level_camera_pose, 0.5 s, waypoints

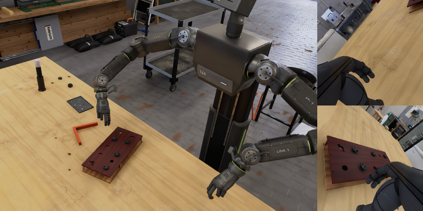R -195 936 1180, 0 100 -4, 29 -4 -96, 42, tips 12 12 105, 20 67 106, 5 67 105, -8 34 55, -17 33 50. L 291 885 720, 0 100 0, 88 0 48, 42, tips 12 -12 104, 20 -67 106, 5 -67 105, -8 -34 55, -17 -33 50. Base. Camera 1787, 4 57 82, 100 -8 0
R451734545500600496529496404042t500500500i500500500m500500500r500500500l500500500 L573721430500600500588500548042t500500500i500500500m500500500r500500500l500500500 B500500500

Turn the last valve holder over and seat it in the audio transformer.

R451734545500600496529496404043t500499500 L572721430500600500588500548042t501500500m500500501 B526361462
